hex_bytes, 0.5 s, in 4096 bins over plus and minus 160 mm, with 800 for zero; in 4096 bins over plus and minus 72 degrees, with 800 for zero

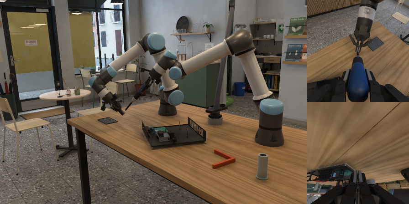R -230 454 1723, 64 76 -12, 19 0 98, 2. L -74 298 1696, -65 75 12, 2 -14 99, 32. Camera 567, -1 22 97, 100 3 0

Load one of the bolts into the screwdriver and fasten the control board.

800800800800800800FFF7FF7F9842800800800FFF
